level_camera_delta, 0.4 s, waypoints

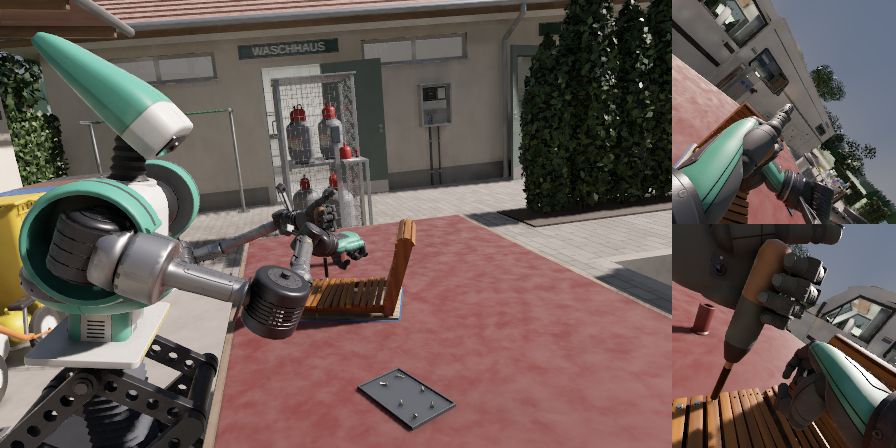R 8 385 1188, 21 87 45, 68 -46 57, 0, tips 18 36 106, 18 59 108, 7 44 74, -10 40 66, -21 39 60. L -61 247 1168, 13 -8 -99, -98 12 -13, 0, tips 67 -95 79, 22 -47 80, 5 -44 79, -11 -37 75, -29 -44 76. Base. Camera 481, -2 22 97, 100 9 0

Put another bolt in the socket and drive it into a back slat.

R500500500t500500500i500500500m500500500r500500500l500500500 L500504500501500500501t498499500i500500497m501500497r500499497l500500499 B500500500
